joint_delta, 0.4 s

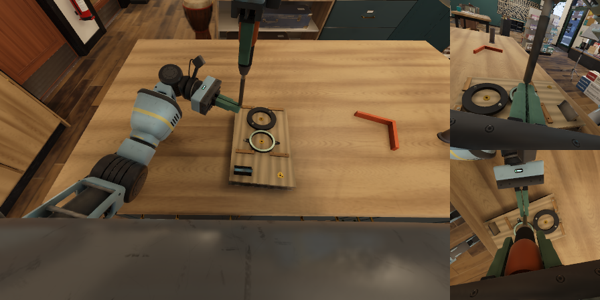R joints 139 13 -85 74 -75 103 -11, 547 -40 295, 0 1 -100, 97 -26 0, 37. L joints 78 2 -22 62 100 -95 105, 550 -29 135, -36 -92 -15, -93 37 0, 2. Torso joints 347. Base. Camera 202 1 472, 51 1 -86, 1 -100 0

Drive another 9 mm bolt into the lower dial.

R501500501500501501500464 L502500501504501500506498 B500500500
